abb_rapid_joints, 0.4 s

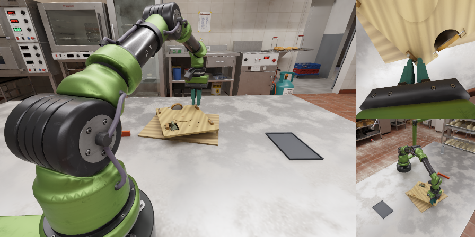R joints 21 59 -3 50 -21 84 -28, 540 -225 59, 1 -1 -100, 34 94 0, 13. Camera -174 -122 314, 90 -2 -43, -3 -100 -1
MoveAbsJ [21.2,59.3,-3.2,49.6,-21.5,83.9,-27.9], vmax, fine, tool0;
g_MoveTo 12.9;

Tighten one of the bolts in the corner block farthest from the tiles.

MoveAbsJ [23.6,59.4,3.2,49.3,-27.4,84.6,-61.9], vmax, fine, tool0;
g_MoveTo 13.2;
